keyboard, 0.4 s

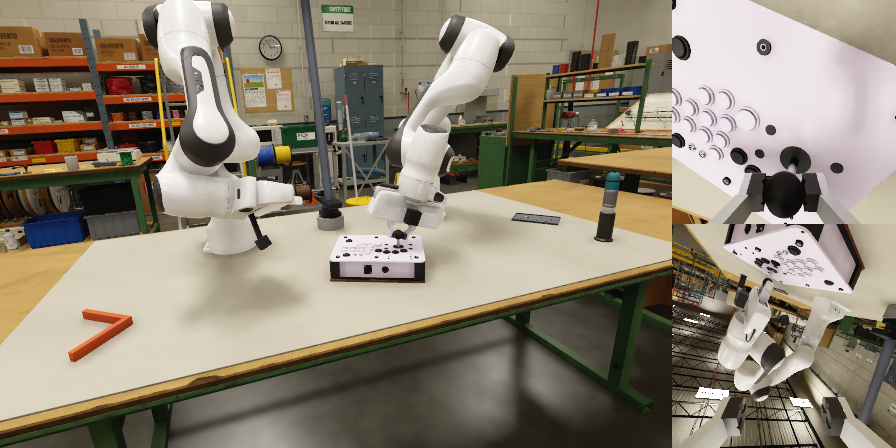R -120 201 852, 83 24 50, -56 34 76, 56. L 149 319 942, -31 95 2, 92 29 26, 26. Camera 1172, -2 29 96, 100 5 0

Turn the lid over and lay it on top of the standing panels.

R> d4 r6 s2 k2 L> z20
